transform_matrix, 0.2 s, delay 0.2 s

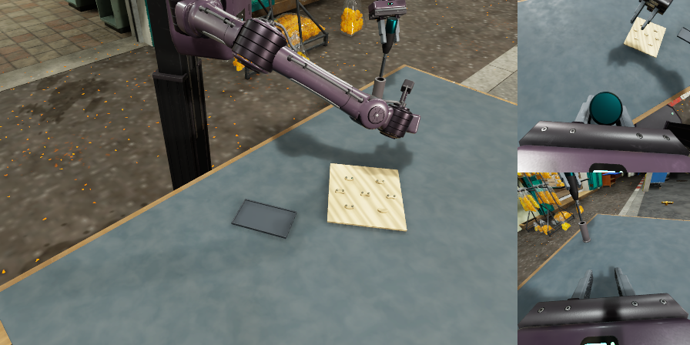R 633 -144 161, 9 87 -48, 99 -10 0, 40. L 577 205 252, 28 -51 -81, -88 -48 0, 35. Base. Camera 550 -1186 772, -23 74 -64, 96 29 -1
right matrix: 0.049 0.995 0.092 0.633 0.481 -0.104 0.871 -0.144 0.876 0.002 -0.483 0.161; gripper: 0.040
left matrix: 0.394 -0.877 0.275 0.577 -0.713 -0.481 -0.510 0.205 0.580 0.004 -0.815 0.252; gripper: 0.035
base: 0.000 0.000 0.000

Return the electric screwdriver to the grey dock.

right matrix: 0.049 0.995 0.092 0.633 0.480 -0.104 0.871 -0.143 0.876 0.002 -0.482 0.161
left matrix: 0.394 -0.877 0.276 0.575 -0.713 -0.481 -0.510 0.204 0.580 0.004 -0.814 0.209; gripper: 0.000
base: 0.000 0.000 0.001
